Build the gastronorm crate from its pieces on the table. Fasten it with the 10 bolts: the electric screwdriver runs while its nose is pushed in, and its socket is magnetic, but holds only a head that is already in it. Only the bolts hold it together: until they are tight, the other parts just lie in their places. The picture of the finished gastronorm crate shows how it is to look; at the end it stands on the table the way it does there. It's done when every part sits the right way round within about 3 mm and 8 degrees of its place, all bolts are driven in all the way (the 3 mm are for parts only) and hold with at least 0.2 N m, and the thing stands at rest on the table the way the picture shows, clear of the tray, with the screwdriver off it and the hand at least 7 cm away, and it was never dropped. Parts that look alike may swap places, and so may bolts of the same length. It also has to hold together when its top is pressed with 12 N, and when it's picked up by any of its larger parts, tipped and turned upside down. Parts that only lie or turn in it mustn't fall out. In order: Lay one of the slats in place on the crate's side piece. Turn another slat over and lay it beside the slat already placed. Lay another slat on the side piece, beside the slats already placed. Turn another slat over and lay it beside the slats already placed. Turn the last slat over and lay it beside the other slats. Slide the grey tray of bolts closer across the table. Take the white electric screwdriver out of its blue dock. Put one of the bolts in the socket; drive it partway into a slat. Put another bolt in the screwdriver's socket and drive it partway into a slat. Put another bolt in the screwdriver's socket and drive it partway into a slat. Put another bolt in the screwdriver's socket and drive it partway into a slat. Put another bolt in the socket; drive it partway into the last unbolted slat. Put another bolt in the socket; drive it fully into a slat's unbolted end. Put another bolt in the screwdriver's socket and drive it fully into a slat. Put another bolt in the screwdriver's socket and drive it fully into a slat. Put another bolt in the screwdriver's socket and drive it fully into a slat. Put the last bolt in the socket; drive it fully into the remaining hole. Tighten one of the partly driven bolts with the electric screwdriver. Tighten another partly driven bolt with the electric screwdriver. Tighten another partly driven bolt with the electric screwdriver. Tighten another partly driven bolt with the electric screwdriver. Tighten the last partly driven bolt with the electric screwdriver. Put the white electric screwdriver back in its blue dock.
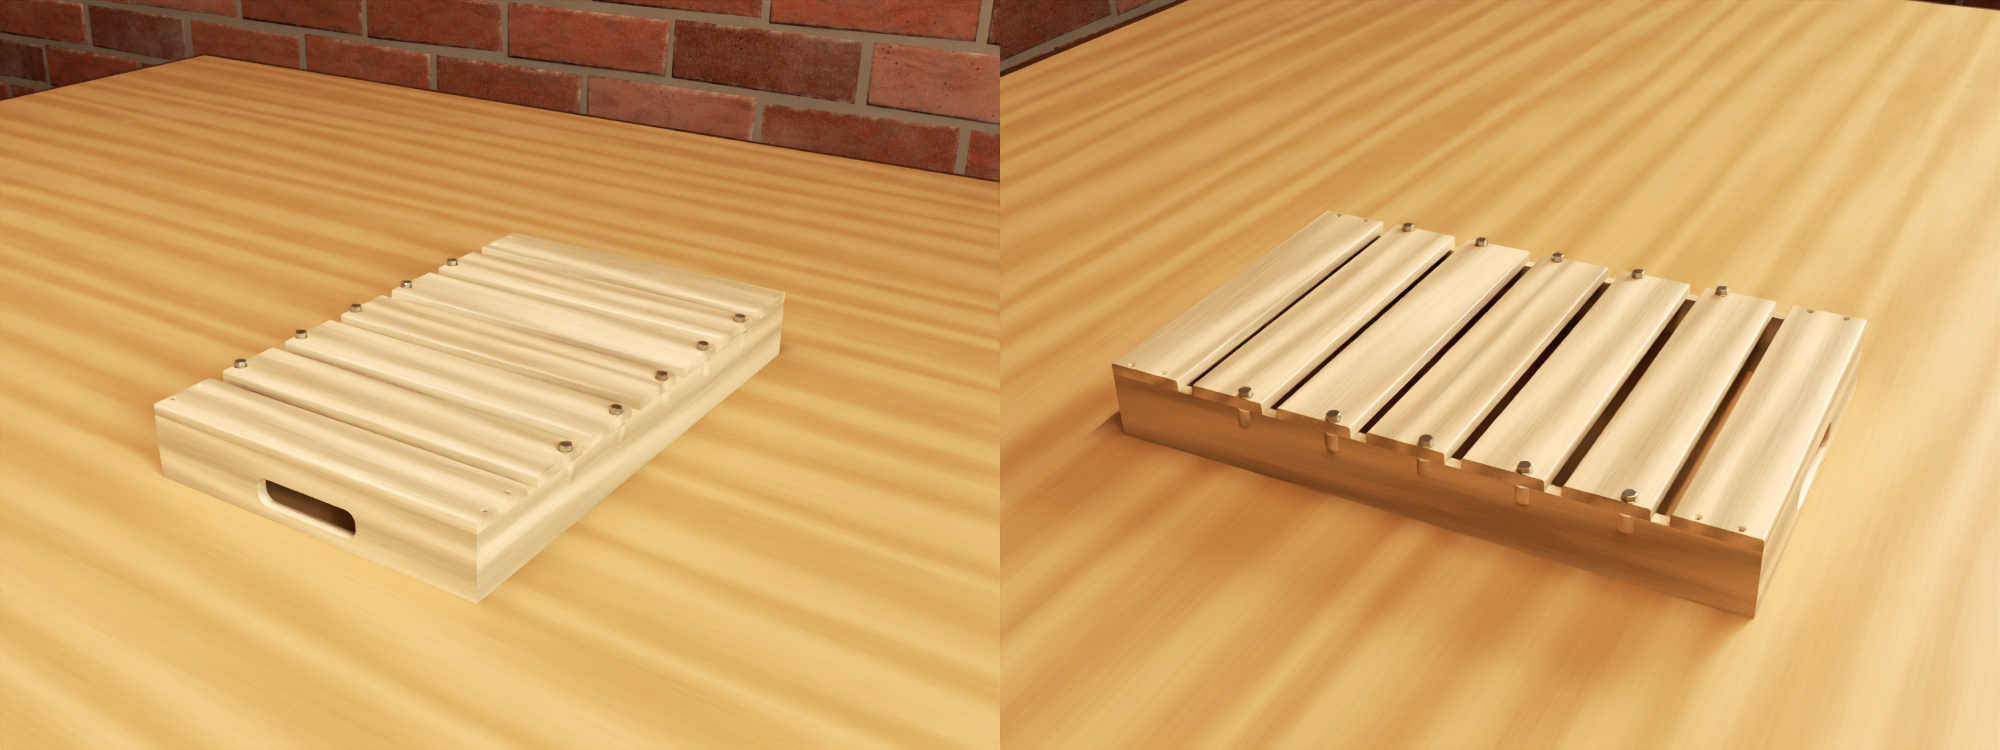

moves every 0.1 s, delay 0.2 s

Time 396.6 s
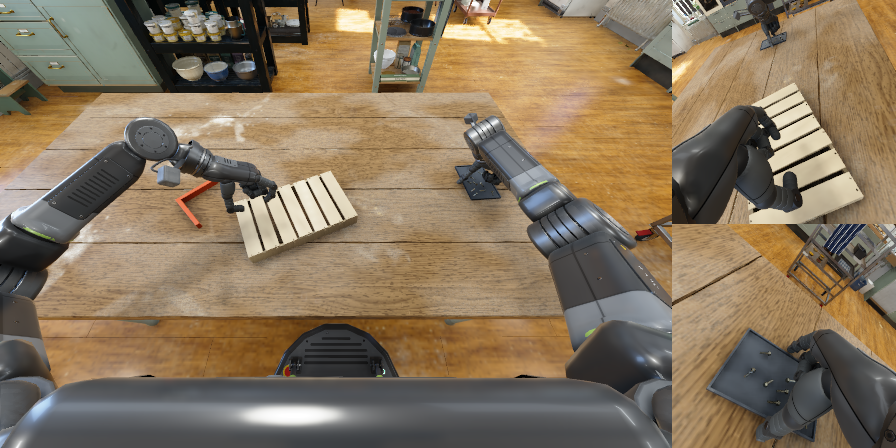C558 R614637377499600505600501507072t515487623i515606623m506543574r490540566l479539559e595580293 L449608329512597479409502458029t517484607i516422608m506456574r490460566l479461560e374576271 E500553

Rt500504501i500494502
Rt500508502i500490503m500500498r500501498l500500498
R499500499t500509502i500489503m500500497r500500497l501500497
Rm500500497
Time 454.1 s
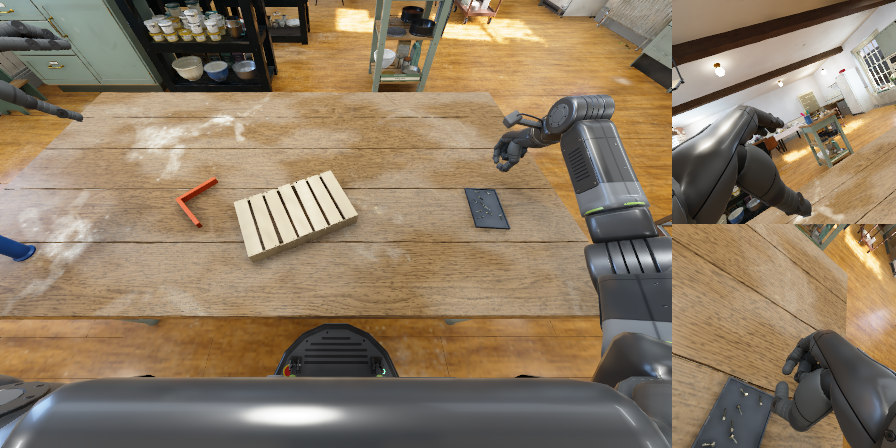C558 R615617371498599485516515598003t518534607i518560608m506543573r490540565l479539559e611582278 L370550358549556567488580442096t515512623i521396625m504394625r488393622l472397603e362569244 E500553

L454487478501487487500
L453488476501486487500
L455490475501486486500
L457494474500487486500
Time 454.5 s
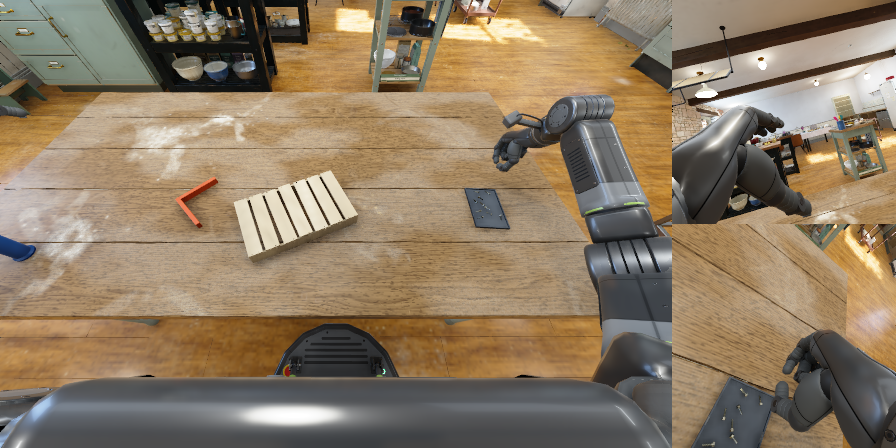C558 R615617371498599485516515598003t518534607i518560608m506543574r490540566l479539559e611582278 L350544350545545577515581444096t515512623i521396625m504394625r488393622l472397603e363572237 E500553

L458498474500487486500e502507482
L458501473500487487500
L459506471500486486500
L460509469500486486500
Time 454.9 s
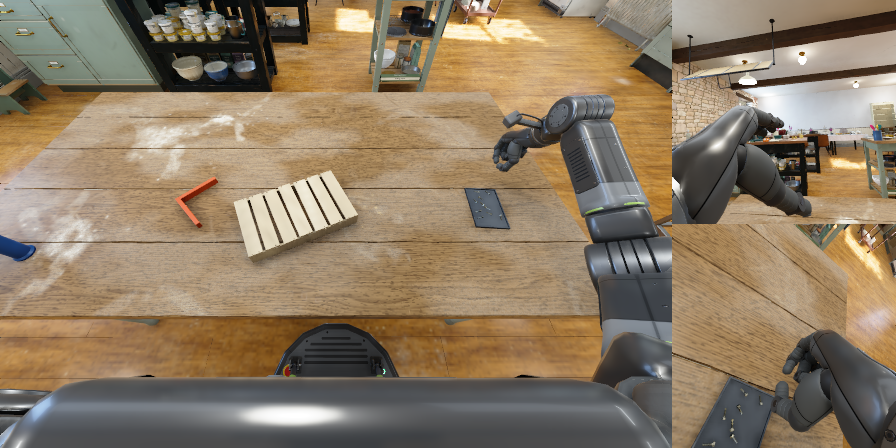C558 R615617371498599485516515598003t518534607i518560608m506543574r490540566l479539559e611582278 L332543339538537585541576449096t515512623i521396625m504394625r488393622l472397603e364576230 E500553

L461514467500487486500
L463517467500488486500
L464521467501487486500e507509480
L465523467501487486500
